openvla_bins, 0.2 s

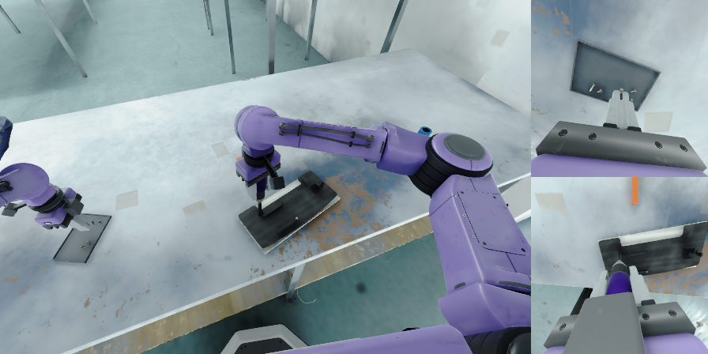R -16 32 615, 0 62 79, 79 -48 38, 37. L -524 140 677, 4 62 78, -8 -78 62, 2. Base. Camera 660, 0 -62 -78

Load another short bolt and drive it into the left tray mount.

127 131 130 128 128 128 2 128 128 128 128 128 128 15 128 128 128
